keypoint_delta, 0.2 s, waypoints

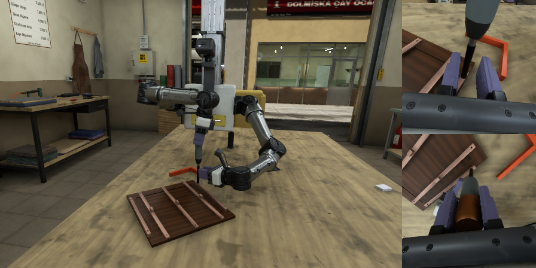R -5 264 913, -20 98 0, -1 0 100, 30. L 22 396 895, -79 14 60, 60 0 80, 26. Base. Camera 1235, 1 25 97, 100 -2 0

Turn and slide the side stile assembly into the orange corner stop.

R501500500498500530499500470 L500500500500501500500501500 B500500500
